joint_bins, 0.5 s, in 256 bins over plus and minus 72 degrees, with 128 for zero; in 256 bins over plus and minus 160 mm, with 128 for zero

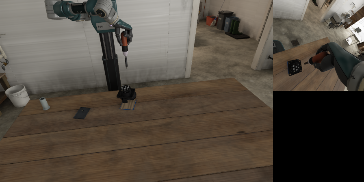R joints 103 12 -95 72 136 -75 -66, 501 134 466, -1 0 -100, -52 85 1, 25, tips 15 26 124, 23 67 125, 5 66 125, -10 43 56, -22 42 51. Torso joints 837. Base. Camera 1442 108 761, -83 7 -56, 12 99 -6

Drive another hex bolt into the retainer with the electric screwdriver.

123 129 132 129 121 128 130 28 128 128 128 128 128 128 128 128 128 128 128 128 128 128 128 86 128 128 128
